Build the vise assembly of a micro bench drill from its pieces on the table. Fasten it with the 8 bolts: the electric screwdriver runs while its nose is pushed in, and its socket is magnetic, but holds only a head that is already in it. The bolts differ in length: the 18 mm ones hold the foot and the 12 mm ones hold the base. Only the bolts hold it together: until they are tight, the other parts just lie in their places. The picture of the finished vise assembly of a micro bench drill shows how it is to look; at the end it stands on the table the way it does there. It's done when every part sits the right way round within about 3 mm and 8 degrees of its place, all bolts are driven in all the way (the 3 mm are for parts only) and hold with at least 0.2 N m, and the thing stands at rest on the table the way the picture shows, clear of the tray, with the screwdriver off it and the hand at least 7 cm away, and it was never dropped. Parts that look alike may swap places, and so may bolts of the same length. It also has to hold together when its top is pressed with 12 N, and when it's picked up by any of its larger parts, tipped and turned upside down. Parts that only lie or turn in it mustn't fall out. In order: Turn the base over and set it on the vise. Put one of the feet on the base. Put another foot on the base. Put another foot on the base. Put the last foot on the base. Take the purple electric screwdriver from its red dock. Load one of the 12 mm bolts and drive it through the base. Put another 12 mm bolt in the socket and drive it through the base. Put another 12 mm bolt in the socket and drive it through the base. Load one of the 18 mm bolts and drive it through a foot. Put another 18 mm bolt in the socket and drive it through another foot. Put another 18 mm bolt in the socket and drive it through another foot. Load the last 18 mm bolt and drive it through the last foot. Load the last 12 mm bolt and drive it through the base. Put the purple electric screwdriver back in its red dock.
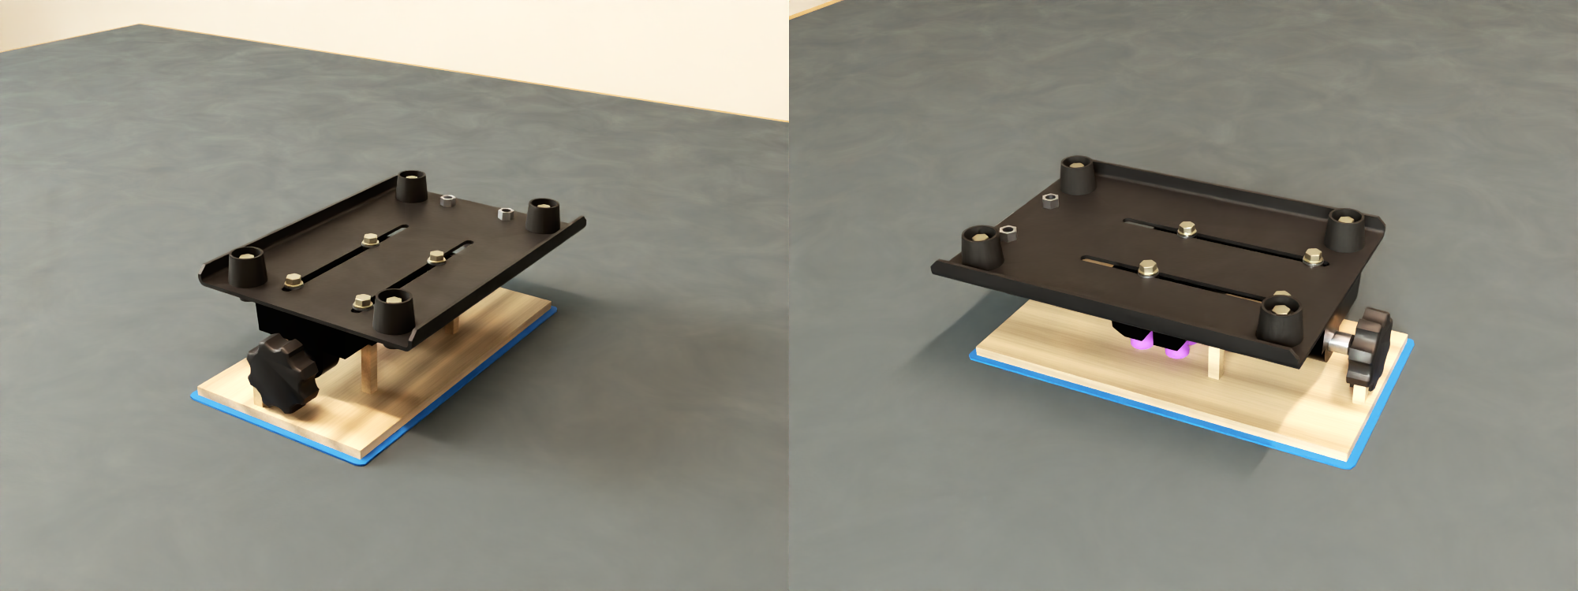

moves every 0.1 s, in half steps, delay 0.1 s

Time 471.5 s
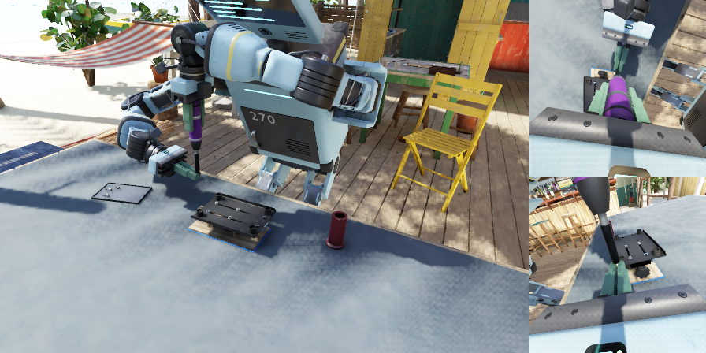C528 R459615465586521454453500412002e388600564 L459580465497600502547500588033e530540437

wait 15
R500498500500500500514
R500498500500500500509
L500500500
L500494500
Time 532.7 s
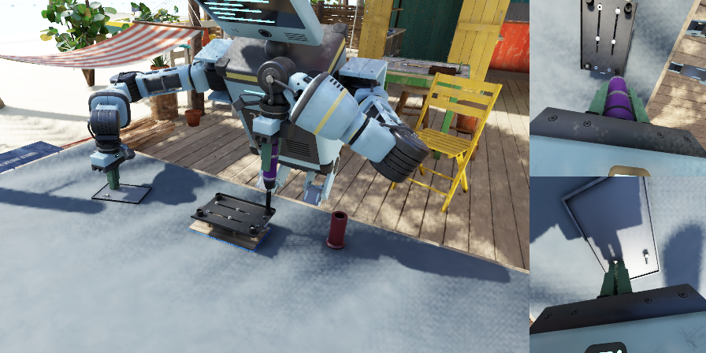C528 R389639486494600502472500404002e381580561 L508593440497600502547500588033e576573421

hold
hold
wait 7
R500492500 L500500500e504492500
R502468499 L500472500e505460497
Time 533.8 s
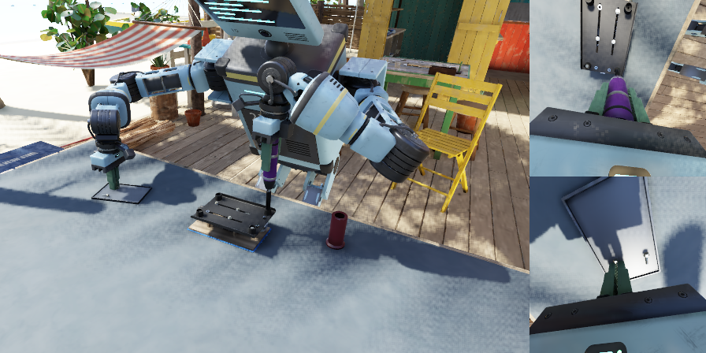C528 R389639486494600502472500404002e381580561 L508593440497600502547500588033e576573421

R517452494495502492500 L492448505e501430497
R556454484485504472500 L472438515e481416500
R589462472478506454500 L450444526e460414504
R606476466475508445500 L432466535e445418511
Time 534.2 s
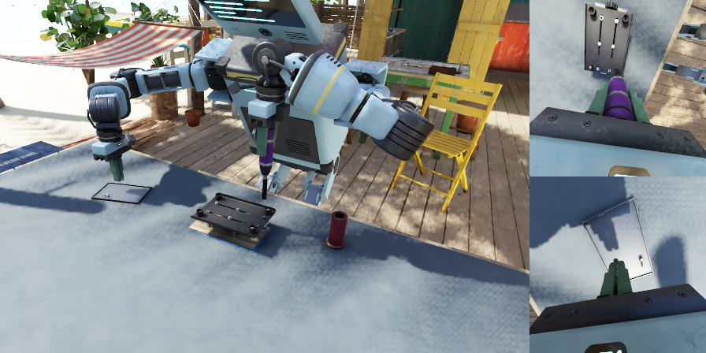C528 R397630484508600494470497405002e381577563 L504583442497600502547499588033e575560421

R613478462473510442500 L420480541e438418518
R614478464472510440500 L416484543e432426524
R614480466473508439500 L418490542
R611474466473506439500 L416486543e418476528
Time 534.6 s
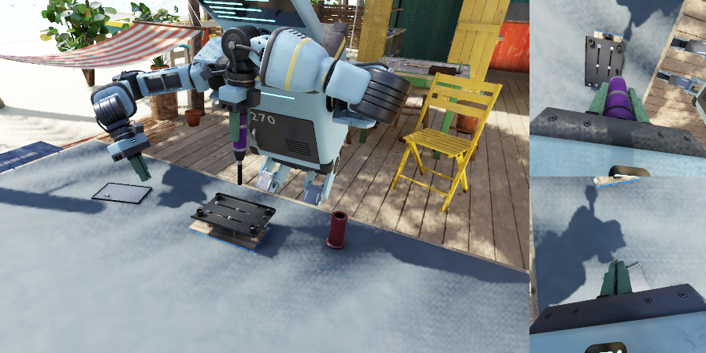C528 R422625476547584474462493408002e381580566 L487578451497600502547499588033e561543424

R608474465475506438500 L419488544
R606474469476506439500 L424490541
R598472472478506443500 L430490535
R584476476482504450500e520550490 L441492530e442488532
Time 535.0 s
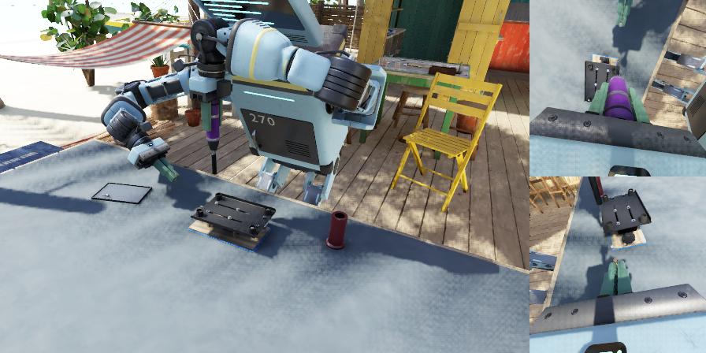C528 R445619469577550459455496411002e383589566 L469576460497600502547499588033e543539431

R567482479484502460500 L452492525
R550486485489502471500 L464492518
R535492492493502481500 L476496510
R517494497496500490500 L489496505
